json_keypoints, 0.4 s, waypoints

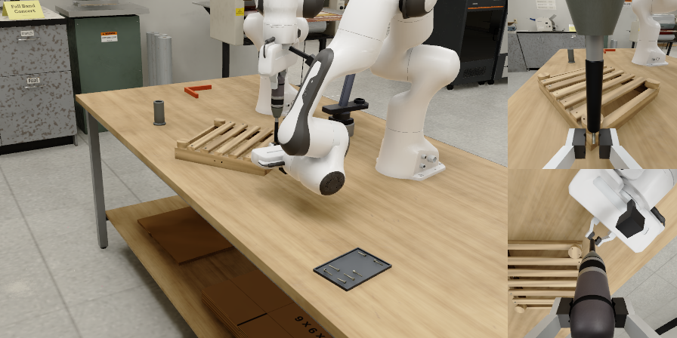R 459 263 299, -1 1 -100, 82 58 0, 35. L 460 272 119, -9 -100 0, -100 9 1, 11. Camera 1286 1488 658, -49 -79 -38, -86 52 3
{"right": {"points": [459.6, 261.4, 418.9, 436.5, 246.9, 298.9, 481.1, 278.3, 299.0]}, "left": {"points": [471.1, 391.6, 118.8, 444.6, 273.5, 118.9, 475.8, 270.6, 118.8]}}

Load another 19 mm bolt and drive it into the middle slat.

{"right": {"points": [459.7, 260.7, 421.3, 451.0, 256.3, 301.3, 467.4, 267.8, 301.3]}, "left": {"points": [471.9, 395.9, 118.8, 442.9, 278.0, 118.9, 479.3, 274.7, 118.7]}}
